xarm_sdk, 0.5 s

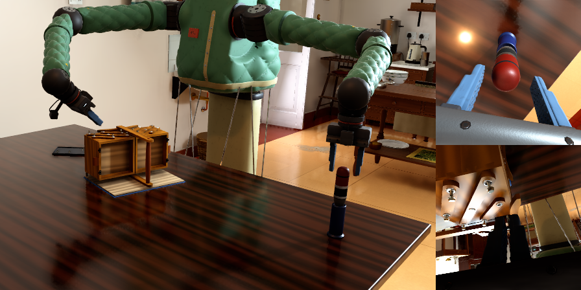R 791 70 201, -69 15 -71, -21 -98 0, 6. L 651 926 202, 0 0 -100, -26 97 0, 59. Camera 1954 1450 631, -77 -57 -27, -60 80 5
right.set_servo_cartesian([791.2, 70.3, 201.5, -180.0, 45.1, -11.8])
right.set_gripper_position(46)
left.set_servo_cartesian([650.8, 925.9, 201.7, 179.9, 0.2, -165.0])
left.set_gripper_position(458)

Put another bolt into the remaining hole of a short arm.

right.set_servo_cartesian([791.2, 79.1, 191.6, -180.0, 45.2, -12.2])
right.set_gripper_position(0)
left.set_servo_cartesian([649.8, 925.2, 202.5, 179.9, 0.2, -164.9])
